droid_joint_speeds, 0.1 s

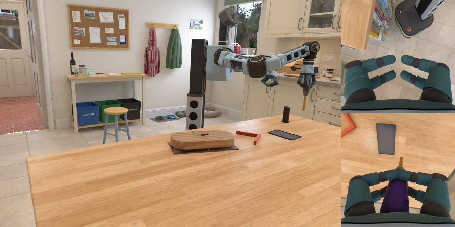R joints 75 51 -56 85 73 -112 -28, 530 -337 1016, 2 -8 -100, 57 82 -6, 0, tips 19 -7 104, 19 6 103, -19 12 107, -19 -13 109. L joints 35 64 -29 107 93 -103 4, 405 292 932, -17 -30 -94, -87 50 0, 8, tips 19 12 109, 19 -12 109, -19 -12 109, -19 12 109. Torso joints 680. Base. Camera 172 -1886 1228, -24 94 -25, 97 25 2

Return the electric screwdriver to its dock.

[0.35, -0.16, -0.53, 0.21, 0.27, 0.06, 0.54, 1.00, 0.000, 0.000, 0.000, 0.000, 0.000, 0.000, 0.000, 0.010, 0.010, 0.000, 0.000, 0.000, 0.01, 0.00, 0.00, 0.00, 0.01, -0.02, 0.00, 0.93, 0.000, 0.000, 0.000, 0.000, 0.000, 0.000, 0.000, 0.000, 0.000, 0.000, 0.000, 0.000, -0.006, 0.000, 0.000, 0.00]
